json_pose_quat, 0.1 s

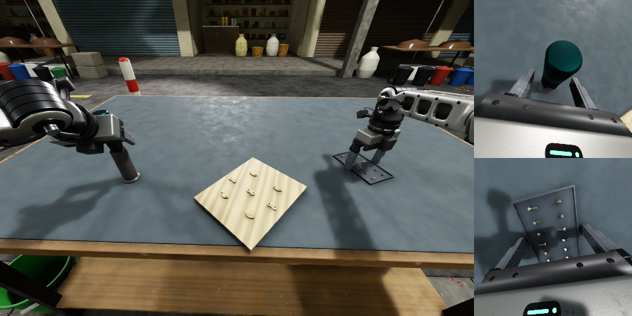R 596 -377 13, 0 0 -100, 37 -93 0, 110. L 502 338 131, 68 18 -71, 25 -97 0, 70. Base. Camera 127 4 377, 79 4 -61, 5 -100 0
{"right": {"position": [0.596, -0.377, 0.013], "rotation": [0.001, 0.982, 0.190, -0.002], "gripper": 0.110}, "left": {"position": [0.502, 0.338, 0.131], "rotation": [0.049, -0.917, -0.119, -0.378], "gripper": 0.070}, "base": [0.000, 0.000, 0.000]}

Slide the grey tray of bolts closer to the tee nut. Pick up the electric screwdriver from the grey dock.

{"left": {"position": [0.511, 0.341, 0.131], "rotation": [0.049, -0.916, -0.119, -0.379]}}
